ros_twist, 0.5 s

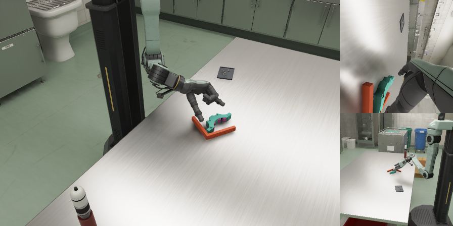R 463 -233 820, 76 -28 -59, 35 93 0, 82, tips 19 -12 147, 19 125 148, 8 52 90, -13 48 80. Base. Camera 694 -1130 1542, -33 71 -63, 91 41 -1

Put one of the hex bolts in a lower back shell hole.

twist: {linear: {x: -0.004, y: 0.025, z: 0.003}, angular: {x: 0.03, y: 0.07, z: -0.02}}
gripper: {position: 0.075}
thumb: {thumb_x: 0.000, thumb_y: 0.012, thumb_z: 0.004}
index: {index_x: 0.001, index_y: -0.015, index_z: 0.004}
middle: {middle_x: 0.000, middle_y: 0.000, middle_z: 0.000}
ring: {ring_x: 0.000, ring_y: 0.000, ring_z: 0.000}
cmd_vel: {linear: {x: 0.000, y: 0.000}, angular: {z: 0.000}}
